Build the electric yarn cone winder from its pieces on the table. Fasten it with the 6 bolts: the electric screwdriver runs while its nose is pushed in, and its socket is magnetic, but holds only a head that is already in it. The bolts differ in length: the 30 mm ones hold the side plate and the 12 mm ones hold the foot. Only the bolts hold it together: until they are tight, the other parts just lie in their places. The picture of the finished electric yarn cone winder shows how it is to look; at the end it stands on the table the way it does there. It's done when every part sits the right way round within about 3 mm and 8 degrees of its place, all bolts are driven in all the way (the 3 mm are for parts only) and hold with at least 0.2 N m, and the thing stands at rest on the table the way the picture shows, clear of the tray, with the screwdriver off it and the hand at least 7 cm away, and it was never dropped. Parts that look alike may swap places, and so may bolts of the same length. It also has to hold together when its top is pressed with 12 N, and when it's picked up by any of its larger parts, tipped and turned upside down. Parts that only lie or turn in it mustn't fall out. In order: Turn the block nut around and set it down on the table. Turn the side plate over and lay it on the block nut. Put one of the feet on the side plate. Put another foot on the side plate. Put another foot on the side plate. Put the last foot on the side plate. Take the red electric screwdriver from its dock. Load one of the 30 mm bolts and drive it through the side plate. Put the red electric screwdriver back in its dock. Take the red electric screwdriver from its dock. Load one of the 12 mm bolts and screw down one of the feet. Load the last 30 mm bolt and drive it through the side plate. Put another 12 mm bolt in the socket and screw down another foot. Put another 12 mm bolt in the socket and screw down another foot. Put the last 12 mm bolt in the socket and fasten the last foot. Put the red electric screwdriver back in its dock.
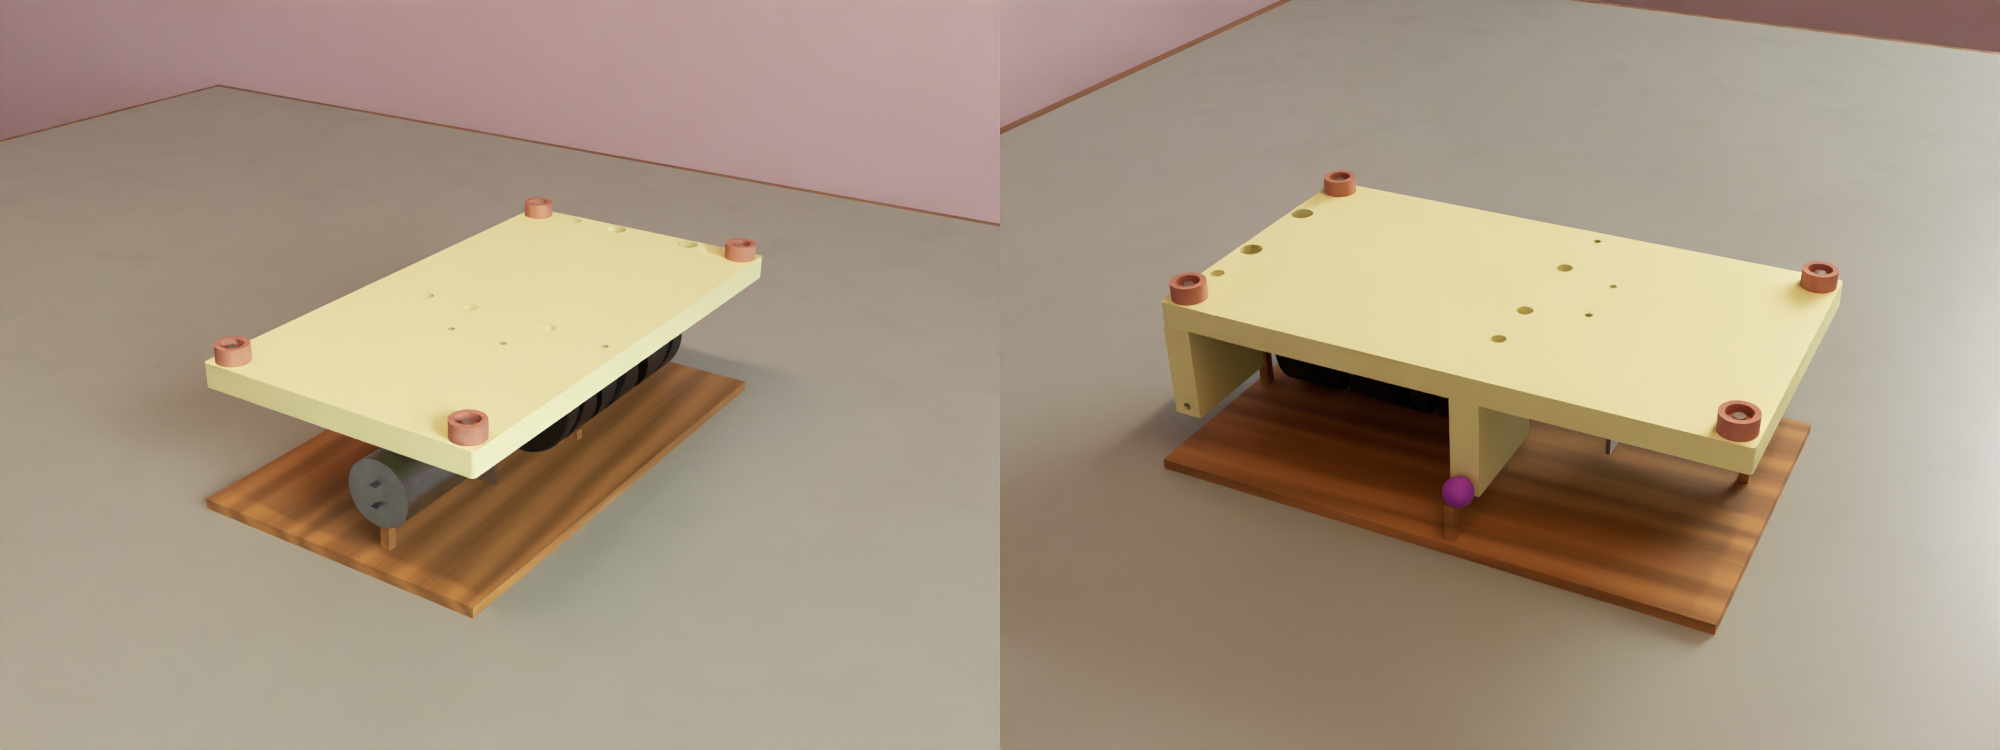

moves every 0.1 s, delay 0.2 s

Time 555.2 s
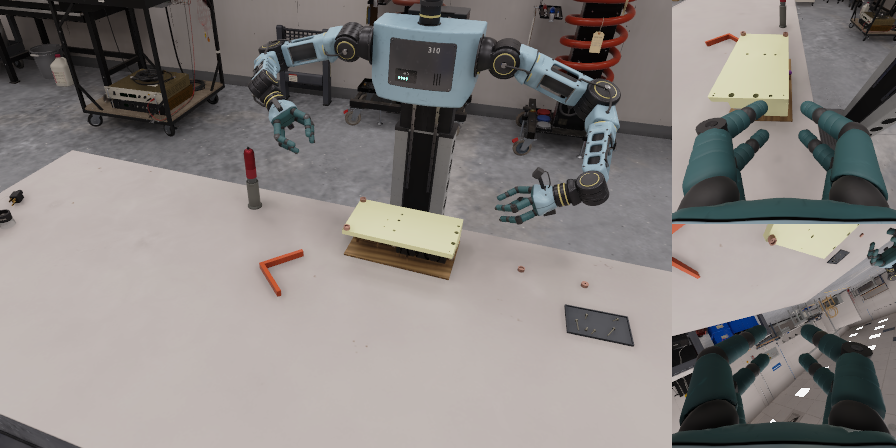C536 R476653555551543426584455531035t518474631i519525631m481525631r481475631e449634672 L614693530416547529532499595033t518525631i519475631m481475631r481525631e681637581

L528534471499472500500
L527536472499473500500e496523513
L523537475500476500500
L518537481500481500500
L511535488500487500500
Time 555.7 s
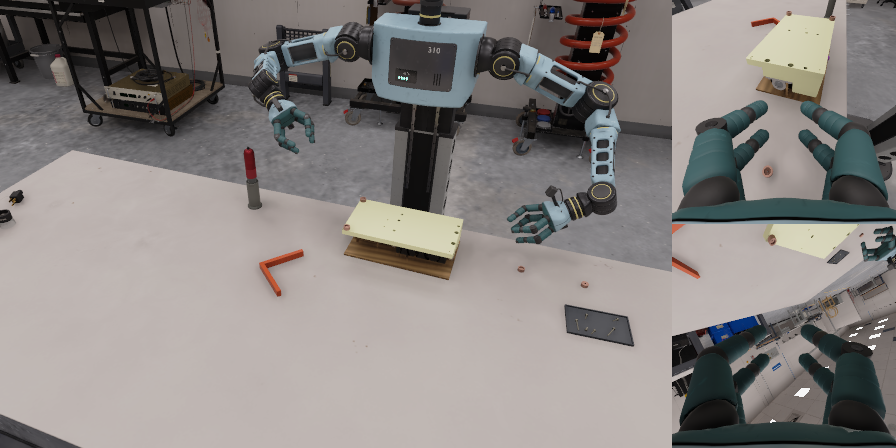C536 R476653555551543426584455531035t518474631i519525631m481525631r481475631e449634672 L623705518412547499499500600033t518525631i519475631m481475631r481525631e681643585

L505531494499492500500
L501525498
L500518500
hold
hold
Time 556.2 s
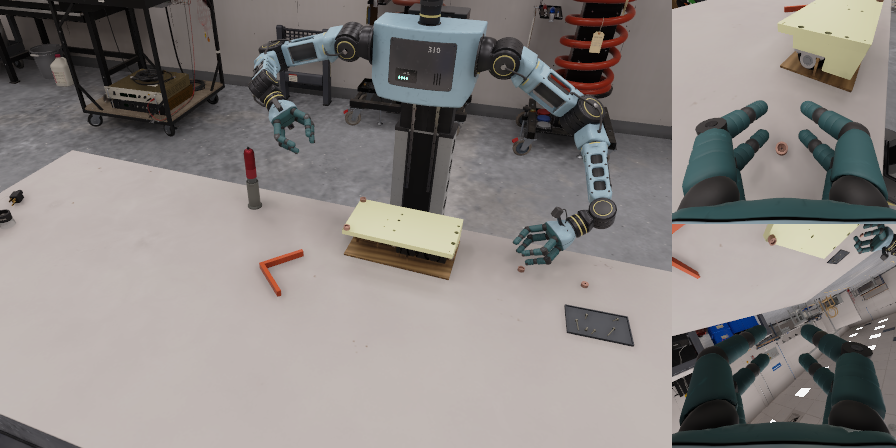C536 R476653555551543426584455531035t518474631i519525631m481525631r481475631e449634672 L627718514412546486484500599033t518525631i519475631m481475631r481525631e676652586

hold
hold
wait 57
L500502500t500499500i500501500m500501500r500498500
L501510499t500496499i500507498m500506498r500493498
L501517498t500499500i500501500m500501500r500499500
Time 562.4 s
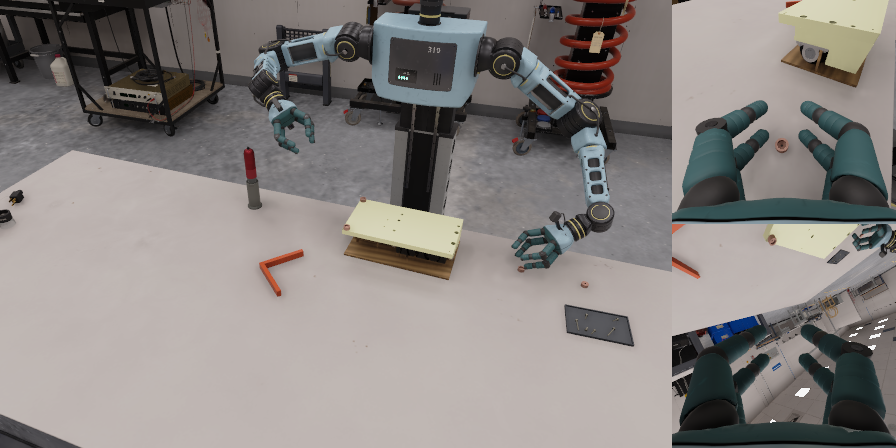C536 R476653555551543426584455531035t518474631i519525631m481525631r481475631e449634672 L627720514413546486484500599033t518525631i519475631m481475631r481525631e675653586

L500520499501500500500
L500517499i500497501
L500511500
Lt500501500
hold
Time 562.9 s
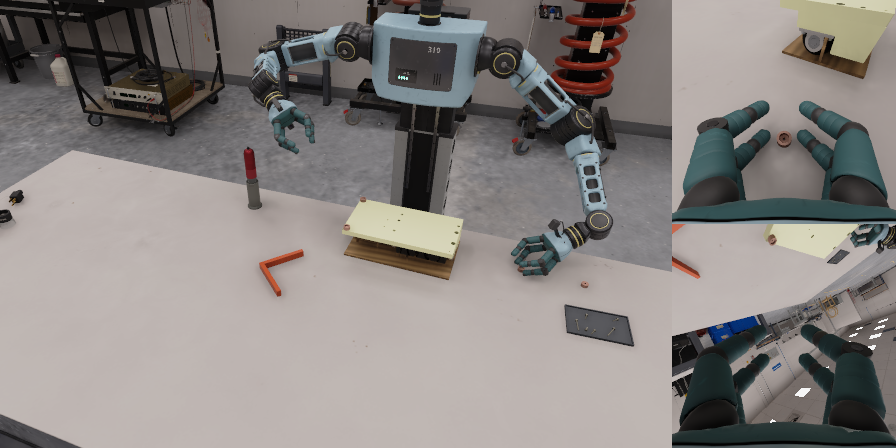C536 R476653555551543426584455531035t518474631i519525631m481525631r481475631e449634672 L627726513412546486484499599031t518523631i519476631m481476631r481524631e670657583

Lt500499500i500502500m500501500r500498500
Lt500499500i500501500r500499500
Lt500495500i500505500m500504500r500496500
Li500504500
Lm500504500
Lt500498500i500505499m500506499r500494499
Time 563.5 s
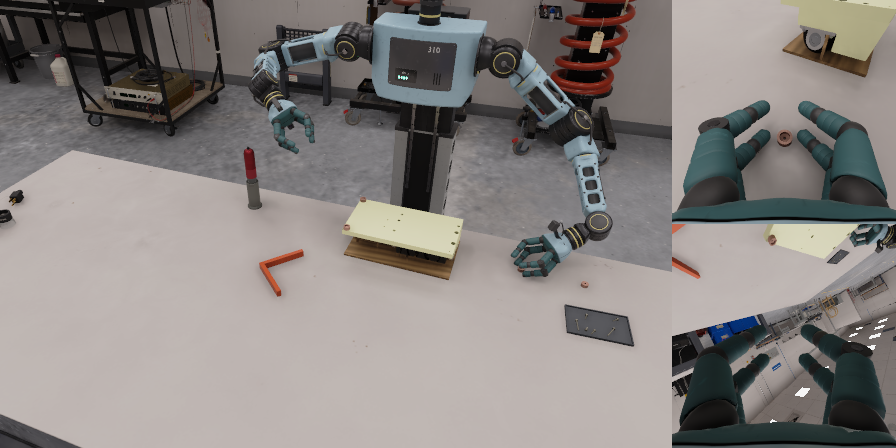C536 R476653555551543426584455531035t518474631i519525631m481525631r481475631e449634672 L627726513413546486484500599025t518520631i519479631m481477631r481523631e670658583

Lt500495498i500509497m500510497r500490497
Lt500494498i500511496m500513496r500487496
Lt500494498i500510497m500513497r500488497
Lt500496499r500492498
Lt500497499m500509498r500493498
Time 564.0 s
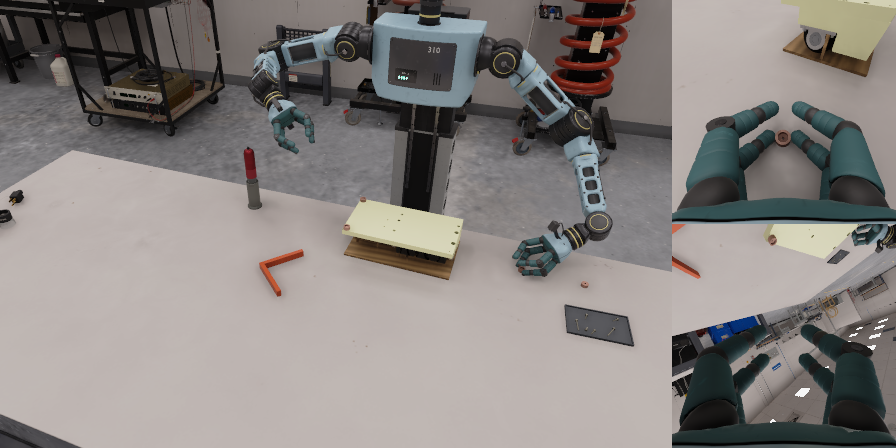C536 R476653555551543426584455531035t518474631i519525631m481525631r481475631e449634672 L627726513413546486484500599008t518514629i519490628m481483629r481514629e670658583

Lt500498500
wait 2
Lt500502501i500497502m500506499r500496499
Lt500501500i500499500m500508497r500494498
Lt500500499i500501500m500509497r500493498
Lt500499499r500493497
hold
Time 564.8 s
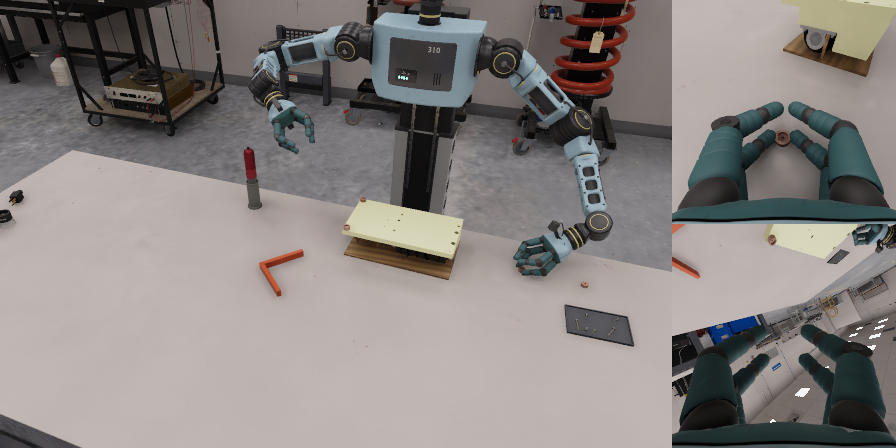C536 R476653555551543426584455531035t518474631i519525631m481525631r481475631e449634672 L628726513413547486484500599003t518512629i519492628m481484630r481514630e670658583

hold
hold
hold
hold
hold
hold
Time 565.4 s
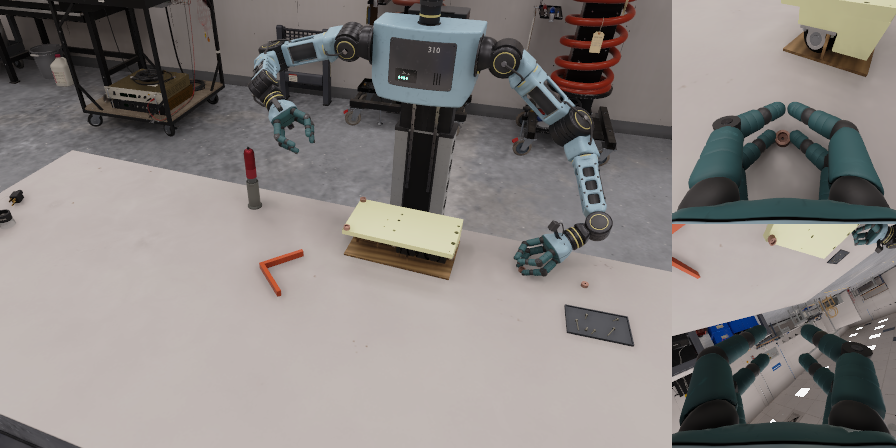C536 R476653555551543426584455531035t518474631i519525631m481525631r481475631e449634672 L628726513413546486484500599001t518511628i519494627m481484630r481514629e670658583

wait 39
Lt500502501i500497501m500506498r500496499
Lt500500501i500499500m500508497r500494498
Lm500509497r500493498
Li500501499
Lt500499499
hold
hold
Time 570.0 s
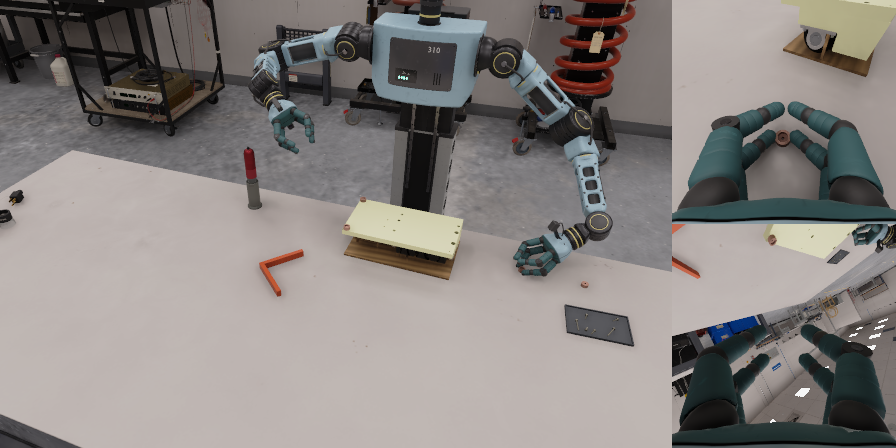C536 R476653555551543426584455531035t518474631i519525631m481525631r481475631e449634672 L628726513413546486484500599001t518511628i519493627m481484630r481514630e670658583

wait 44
L500499502
L499496502
L499490502
L499485501
L500487501
hold
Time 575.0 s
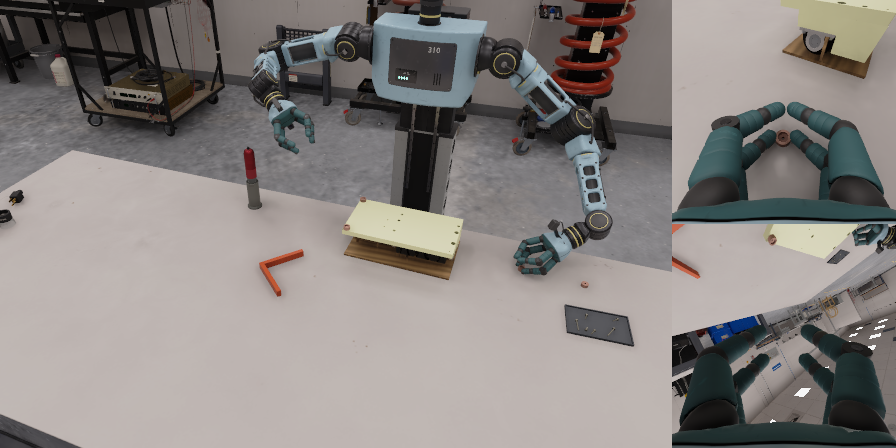C536 R476653555551543426584455531035t518474631i519525631m481525631r481475631e449634672 L627724513413547486484499599001t518511628i519493627m481484630r481514630e672656584

hold
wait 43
L500499501
L499492501
L498482501
L487473499e514481502
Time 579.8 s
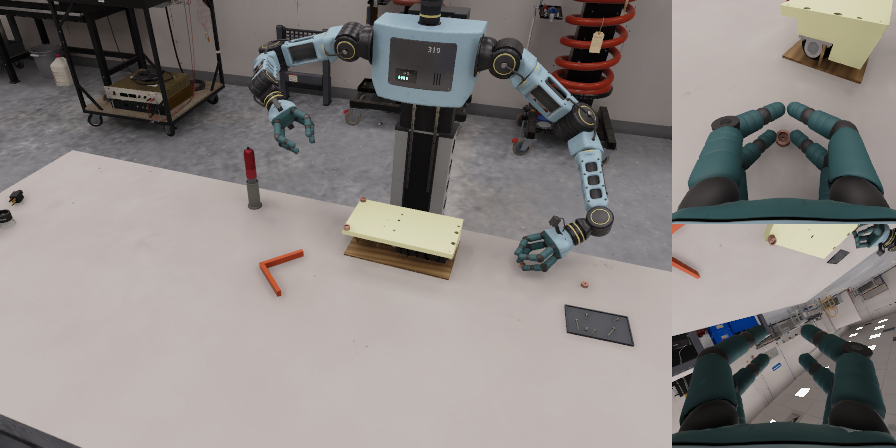C536 R476653555551543426584455531035t518474631i519525631m481525631r481475631e449634672 L627722513413547486484499599001t518511628i519493627m481484630r481514630e673655585

L473466498
L460464497
L453464497
L449466496499500501500
L448468496
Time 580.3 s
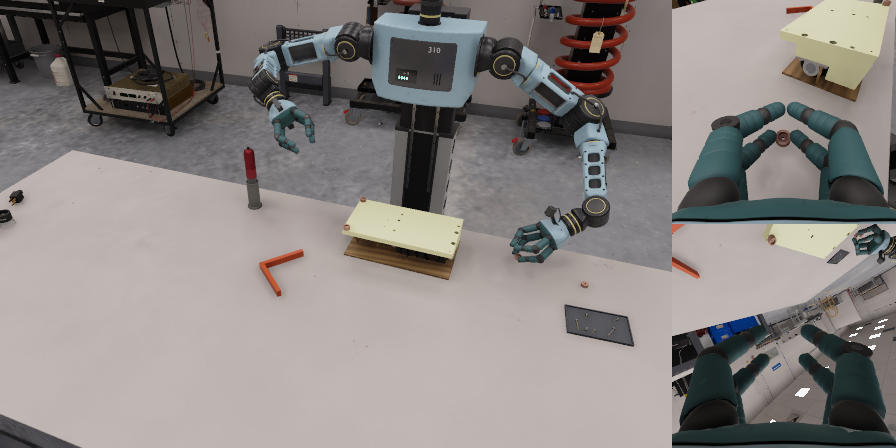C536 R476653555551543426584455531035t518474631i519525631m481525631r481475631e449634672 L619711512413547486484499599001t518511628i519493627m481484630r481514630e678647585

L448468496
L449468496
L450469495
L451473495
L456484495
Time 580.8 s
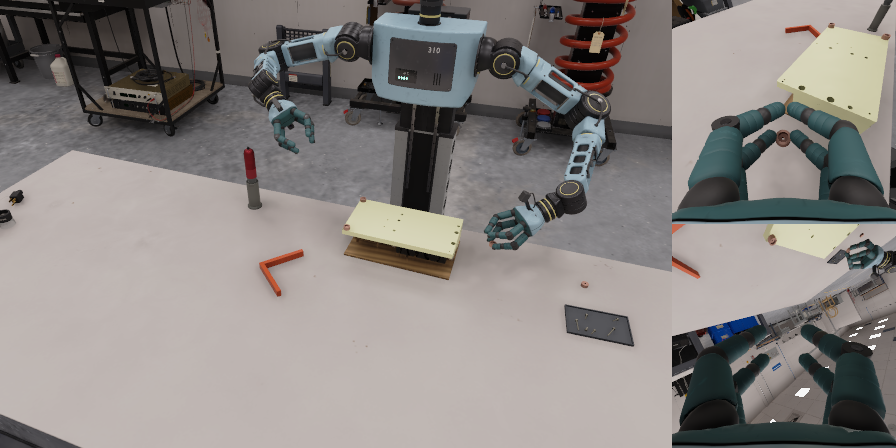C536 R476653555551543426584455531035t518474631i519525631m481525631r481475631e449634672 L598699510413547486484500599001t518511628i519493627m481484630r481514630e677646581

L461496495
L470506496
L479510497
L488508499
hold
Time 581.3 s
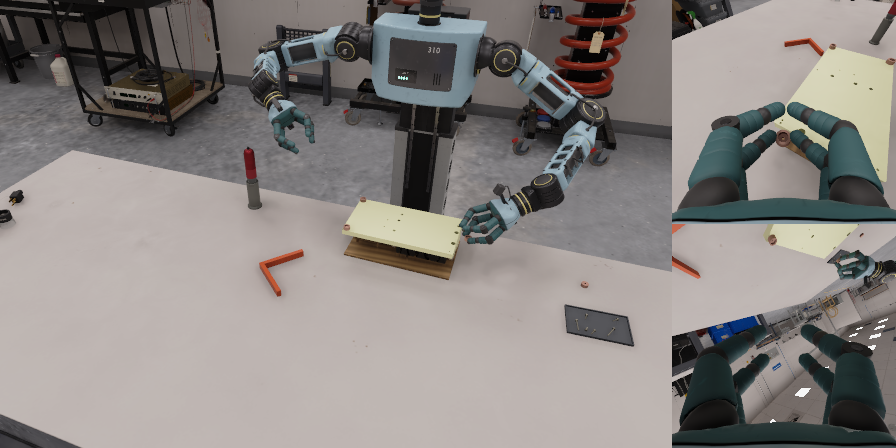C536 R476653555551543426584455531035t518474631i519525631m481525631r481475631e449634672 L582696508413547486484500599001t518511628i519493627m481484630r481514630e671651576

L498502501
hold
hold
hold
hold
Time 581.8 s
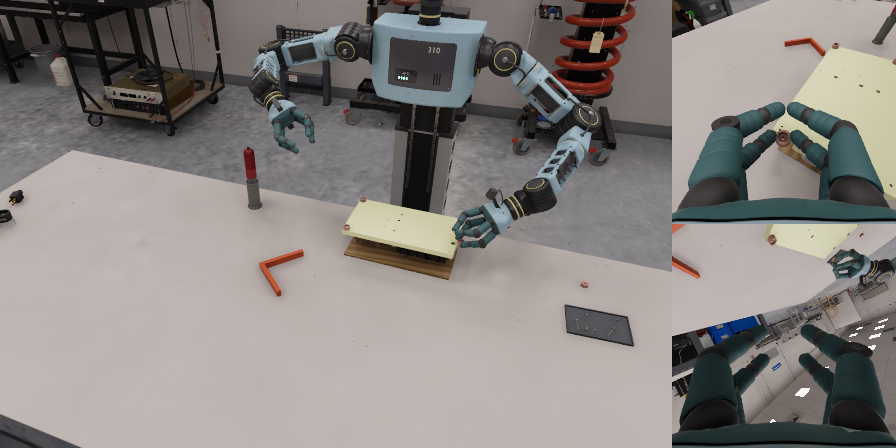C536 R476653555551543426584455531035t518474631i519525631m481525631r481475631e449634672 L580698507413546486484500599001t518511628i519493627m481484630r481514630e670652576

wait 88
L500500501
L491502499
L482505497
L480509497
L483511498e487509492
L490509499
hold
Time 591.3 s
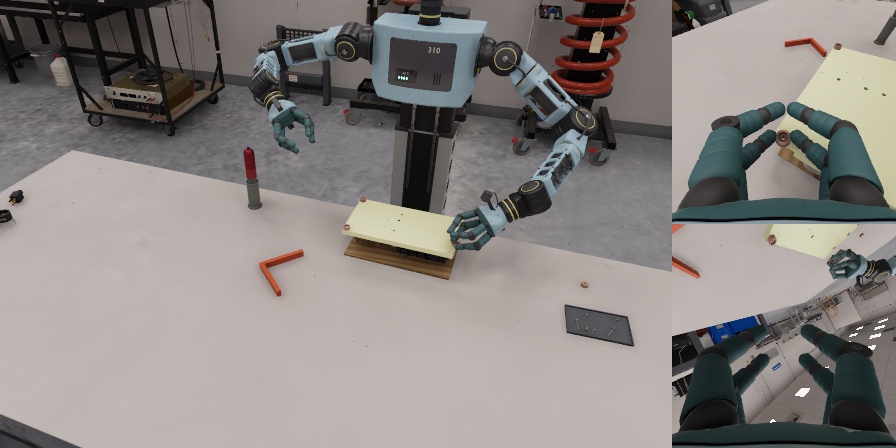C536 R476653555551543426584455531035t518474631i519525631m481525631r481475631e449634672 L575700506413546486484500599001t518511628i519493627m481484630r481514630e666655574

hold
hold
hold
hold
hold
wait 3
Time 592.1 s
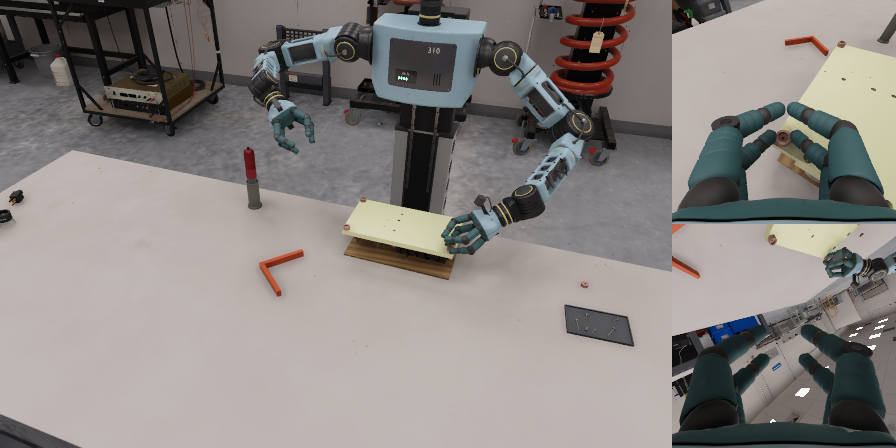C536 R476653555551543426584455531035t518474631i519525631m481525631r481475631e449634672 L573702506413546486484500599001t518511628i519493627m481484630r481514630e665656573

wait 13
L500500501
L499501500
L499503499
hold
L500502500
hold
Lt500501501i500499501m500507498r500493498
L501500501t500503501i500495502m500504499r500497499
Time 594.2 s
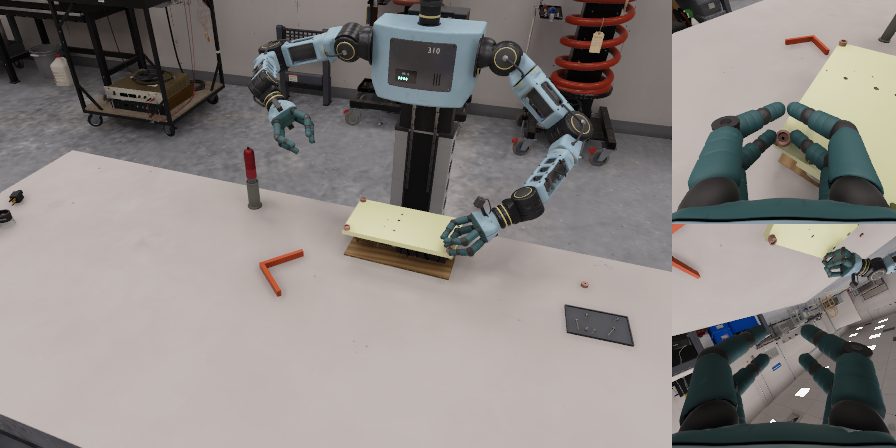C536 R476653555551543426584455531035t518474631i519525631m481525631r481475631e449634672 L573703505413546486484500599001t518511628i519493627m481484630r481514630e665656573

Lt500508503i500488504m500497501r500504501
Lt500509502i500487503m500495501r500506501
Lm500495501r500506501
Li500494501r500506501
Lm500499500r500505500
Lr500505500
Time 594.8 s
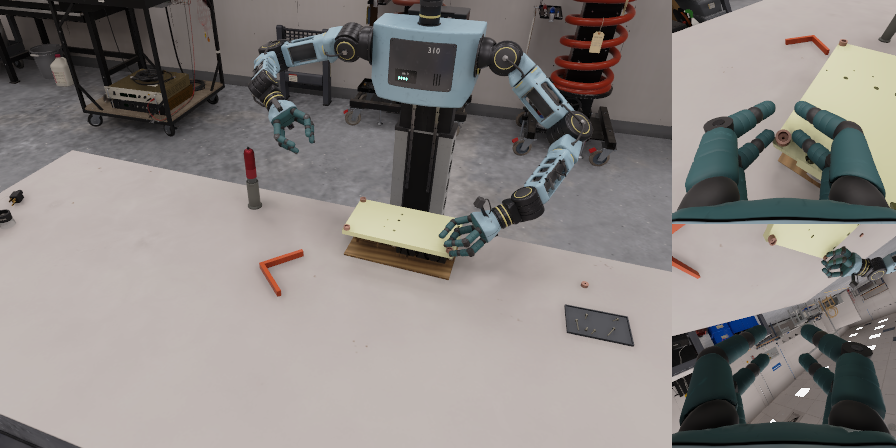C536 R476653555551543426584455531035t518474631i519525631m481525631r481475631e449634672 L573703505413546486484500599023t518520631i519481630m481480631r481518631e665656573

Lt500503500i500497500m500497500r500508500
L500499500i500497500
L500496500t500504500i500496500m500496500r500508501
L500492500
L501486501r500501500
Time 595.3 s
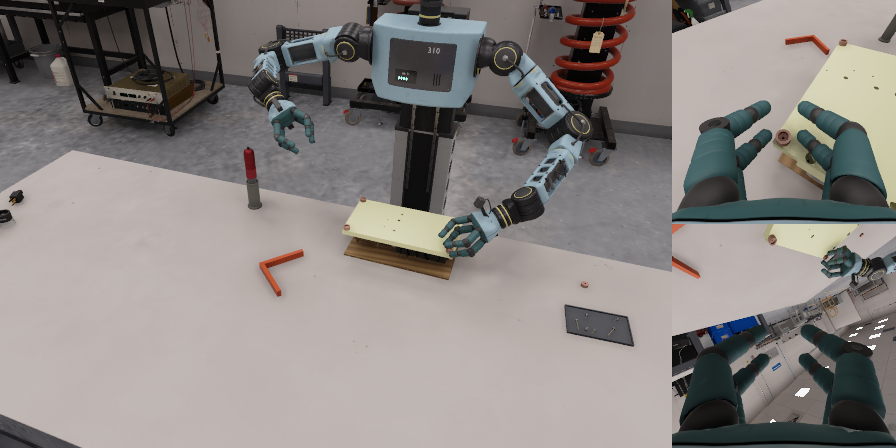C536 R476653555551543426584455531035t518474631i519525631m481525631r481475631e449634672 L573703505413546486484500599029t518523631i519478631m481477631r481525631e665656573

L501481501r500497500
L501482501
L500487500
L500493500
hold
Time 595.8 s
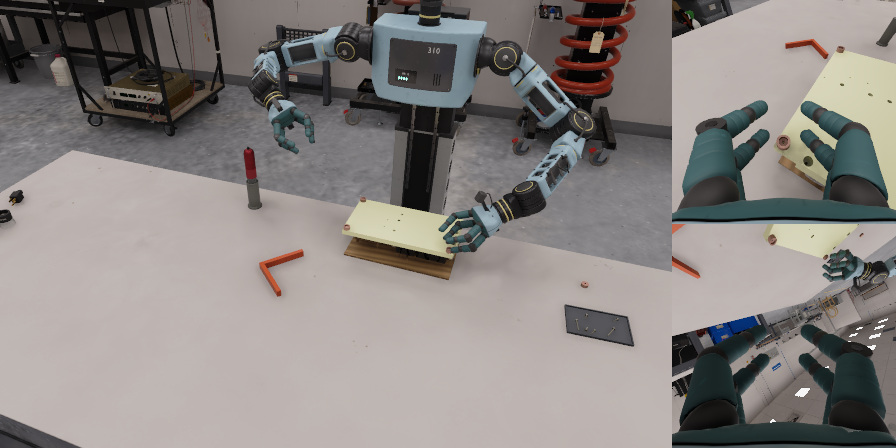C536 R476653555551543426584455531035t518474631i519525631m481525631r481475631e449634672 L573697505413547486484500599033t518525631i519475631m481475631r481526631e667654572

hold
hold
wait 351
L501497501
L500489502
L500482502
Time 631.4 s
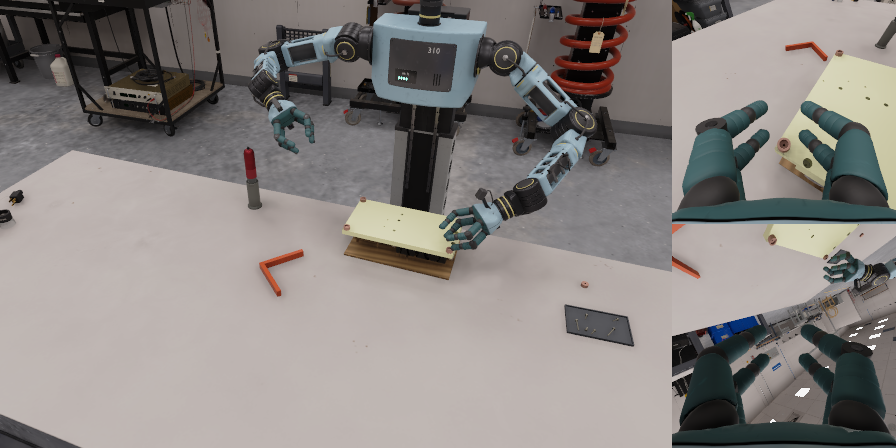C536 R476653555551543426584455531035t518474631i519525631m481525631r481475631e449634672 L573696505413546486484500599033t518525631i519475631m481475631r481525631e667653572

L500484502
L500490502
hold
hold
hold
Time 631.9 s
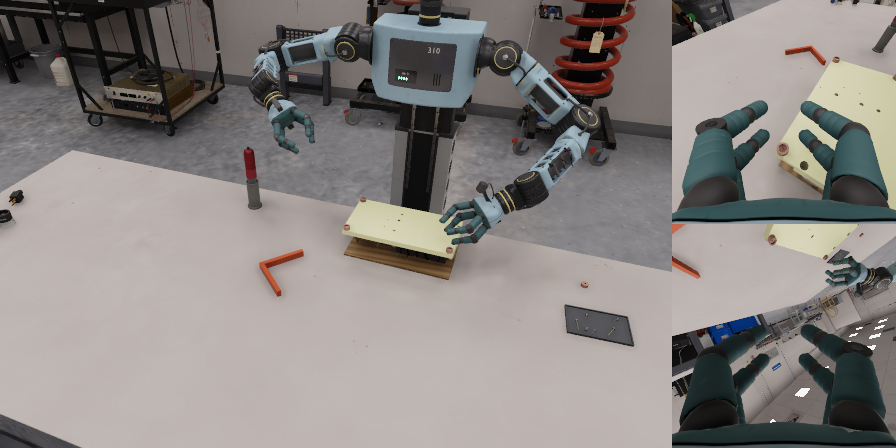C536 R476653555551543426584455531035t518474631i519525631m481525631r481475631e449634672 L573692506413547486484500599033t518525631i519475631m481475631r481525631e668651572

L501499501
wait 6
B500502500
B500510500
B500523500
B500537501
B500547501
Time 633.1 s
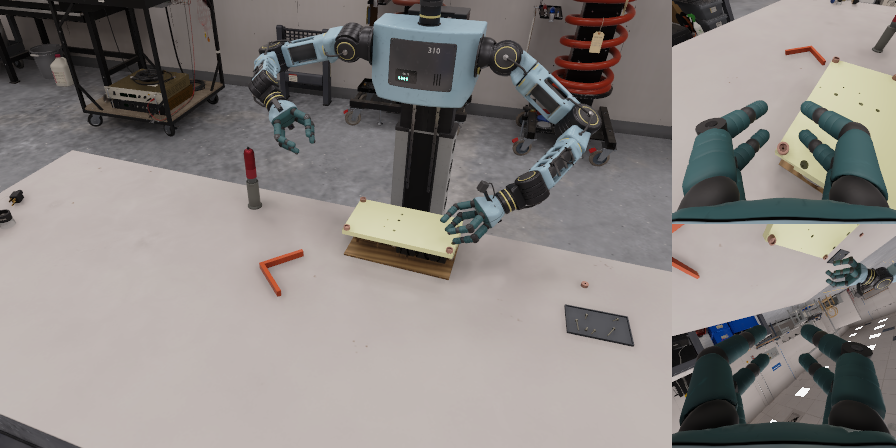C536 R478654554551543425583455532035t518474631i519525631m481525631r481475631e453634670 L574691505413547486484500599033t518525631i519475631m481475631r481525631e673651570

B499554501
B499558501
B500559501
B500555501
B500547501
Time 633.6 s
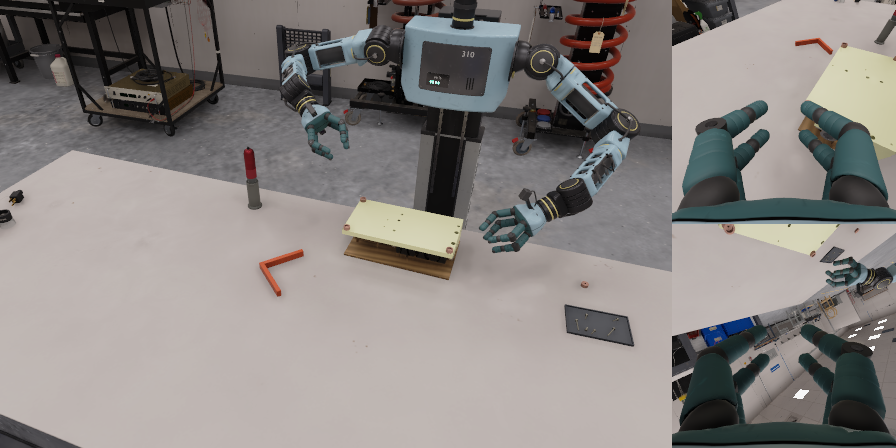C536 R506653544551543426584455532035t518474631i519525631m481525631r481475631e480634660 L602691495413546485483500599033t518525631i519475631m481475631r481525631e700651561

B500538500
B500526500
B500512500
hold
hold
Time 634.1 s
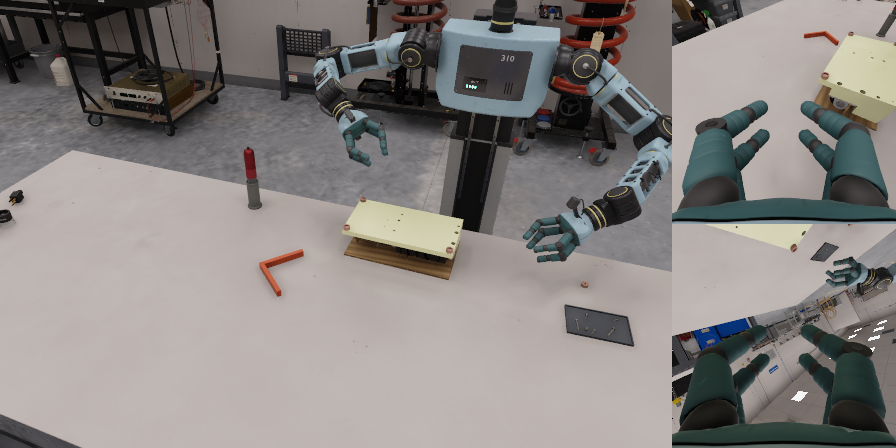C536 R526653536551543426584455532035t518474631i519525631m481525631r481475631e497635654 L623692487412546485483500599033t518525631i519475631m481475631r481525631e717651555

hold
hold
hold
hold
hold
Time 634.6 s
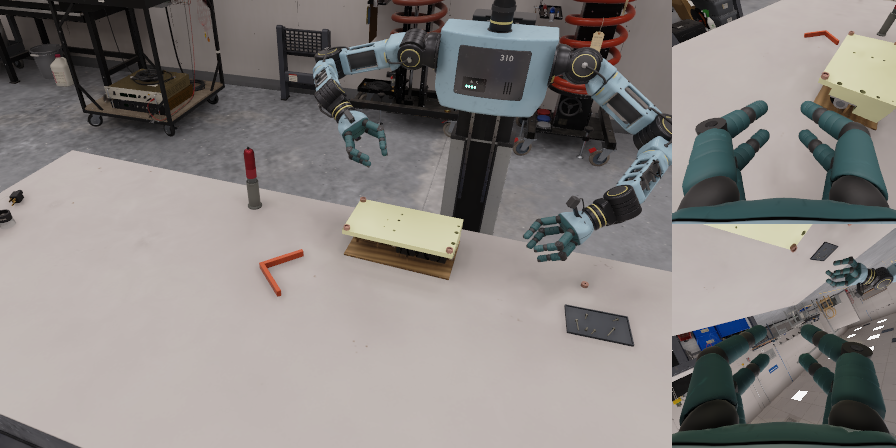C536 R525653536551543426583455532035t518474631i519525631m481525631r481475631e497634654 L622691488413546485483500599033t518525631i519475631m481475631r481525631e717651555

hold
hold
hold
hold
hold
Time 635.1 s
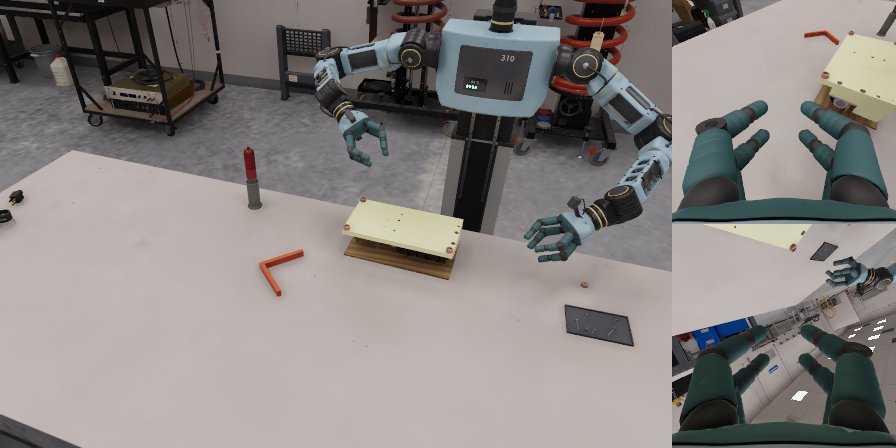C536 R525653536551543426583455532035t518474631i519525631m481525631r481475631e497634654 L622691488413546485483500599033t518525631i519475631m481475631r481525631e717651555

hold
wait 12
L502500501
L510503503
L521508505
L535515509
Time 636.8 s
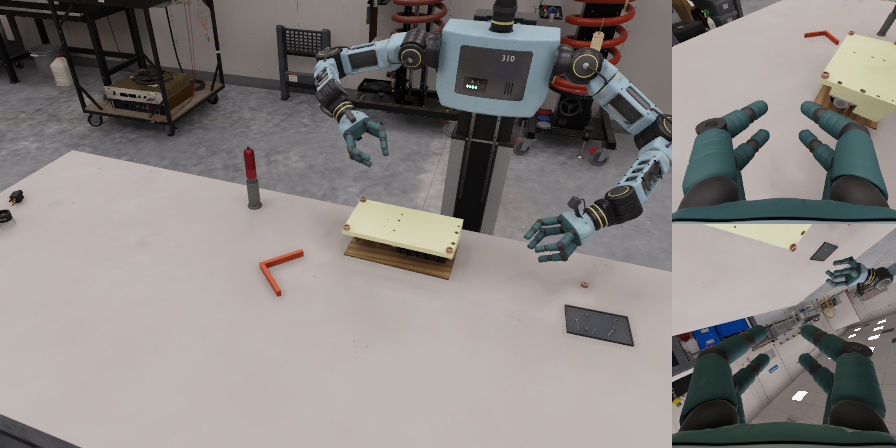C536 R525653536551543426583455532035t518474631i519525631m481525631r481475631e497634654 L622692488413546485483500599033t518525631i519475631m481475631r481525631e717651555

L547521512
L556524514
L561525515
L563526514
L563526514
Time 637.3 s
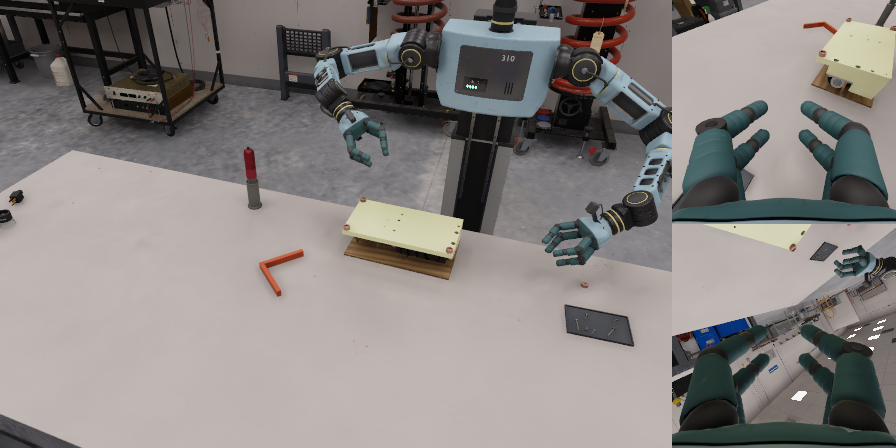C536 R525653536552543426583455532035t518474631i519525631m481525631r481475631e497634654 L640699492413546485483500599033t518525631i519475631m481475631r481525631e724648563

L559528513
L553530513e505501512
L539532510
L525533507
L512530504
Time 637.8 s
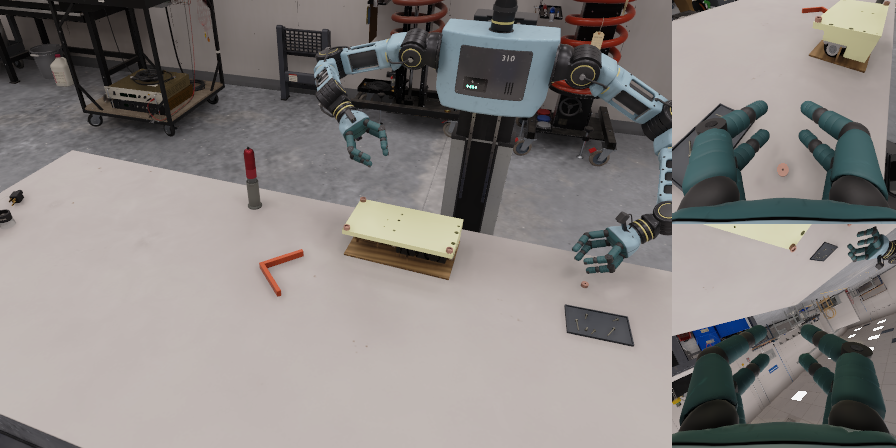C536 R525653536551543426583455532035t518474631i519525631m481525631r481475631e497634654 L662711497413546485483500599033t518525631i519475631m481475631r481525631e728648570

L505524502
L501516501
hold
hold
hold
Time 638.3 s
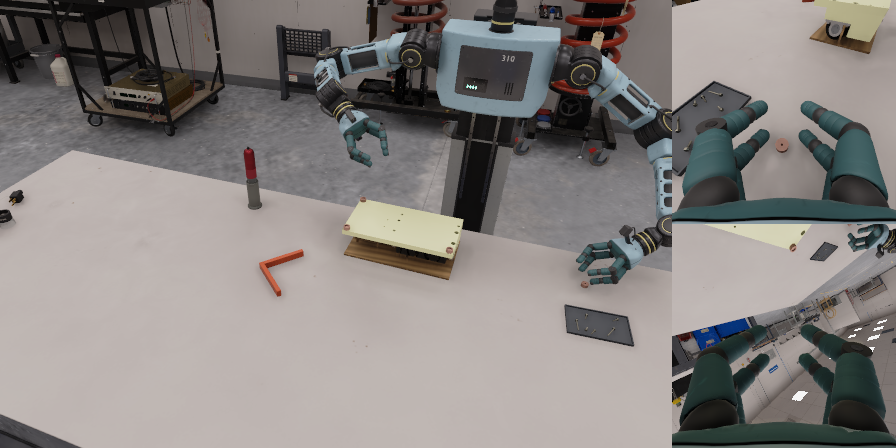C536 R525653536551543426584455532035t518474631i519525631m481525631r481475631e497634653 L665720498412546485483500599033t518525631i519475631m481475631r481525631e724654570

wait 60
Lt500499500i500501500m500501500r500499500
L500504500t500497499i500504499m500505499r500495499
L500512500t500494499i500510498m500510498r500490498
L499518499t500500501i500500501m500499500r500499500
L500518499t500502501i500497501m500497501r500502501
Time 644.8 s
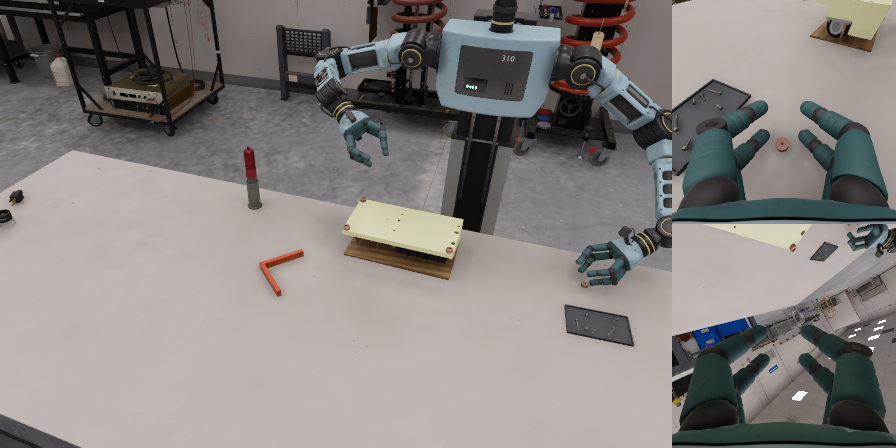C536 R525653536551543426584455532035t518474631i519525631m481525631r481475631e497634654 L665721498413546485483500599030t518523630i519477631m481477631r481523631e723655569

L500514500i500495501m500495501r500505501
L500508501500500499500
L500503501
Lt500499500i500501500m500500501r500499500
Li500501500m500501500r500500501
